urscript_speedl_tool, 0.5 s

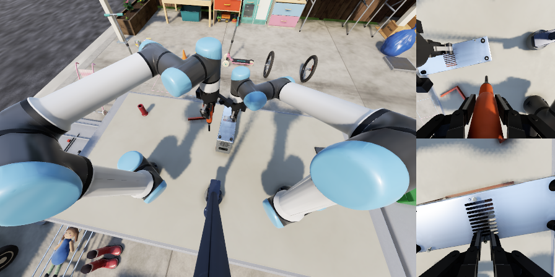R 157 653 506, 8 100 -4, 42 1 91, 14. L 8 501 417, 2 100 0, -43 1 -90, 42. Camera 846, 0 87 49, 100 0 0

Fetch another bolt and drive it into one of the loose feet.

speedl(in_tool([-0.039, 0.002, -0.041, 0.02, 0.02, -0.05]), a=5) # right
rq_move(188) # right
speedl(in_tool([0.045, -0.059, -0.005, 0.00, 0.00, 0.00]), a=5) # left
rq_move(158) # left
